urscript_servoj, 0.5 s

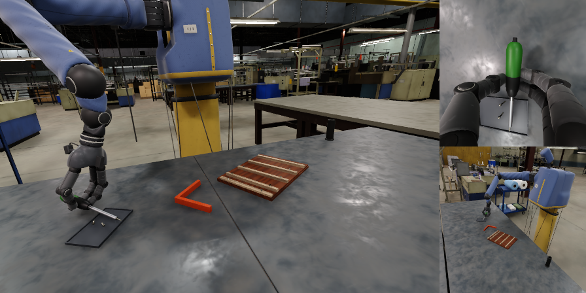R joints 83 54 -120 96 -66 -27 -11, 691 -544 45, 9 -35 -93, -80 53 -27, 23, tips 0 -23 176, 15 22 177, -15 23 177. Torso joints 852. Base. Camera 1343 -292 374, -91 27 -31, 30 95 -6
servoj([1.4458, 0.9426, -2.0898, 1.6826, -1.1487, -0.4735, -0.1840])
rq_move(217)
set_thumb([0.000, -0.023, 0.176])
set_index([0.015, 0.022, 0.177])
set_middle([-0.015, 0.023, 0.177])
set_torso([0.852])
set_base([0.000, 0.000, 0.0000])

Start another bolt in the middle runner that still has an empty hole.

servoj([1.4486, 0.9422, -2.0884, 1.6826, -1.1535, -0.4719, -0.1836])
rq_move(241)
set_thumb([0.000, 0.000, 0.167])
set_index([0.015, 0.003, 0.170])
set_middle([-0.015, 0.005, 0.171])
